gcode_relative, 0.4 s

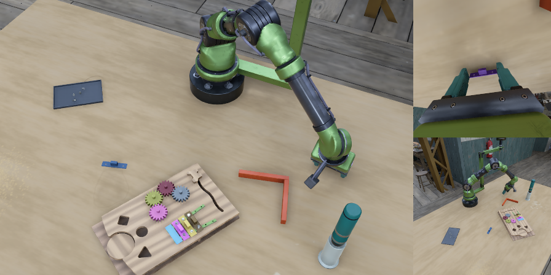R 171 409 20, -42 5 -91, -11 -99 0, 64. Camera 936 397 993, -57 -26 -78, -42 91 0

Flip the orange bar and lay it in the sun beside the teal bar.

G91 G1 X-0.4 Y-0.4 Z30.9 A-4.0 B2.5 C-10.9 S53.7
